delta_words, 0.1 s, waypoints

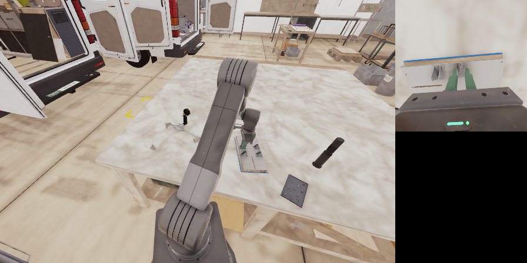R 280 692 614, 0 100 0, 4 0 100, 16. Base. Camera 736, 0 68 73, 100 0 0

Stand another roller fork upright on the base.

R right 0 tipaway 0 open 12 B500501500
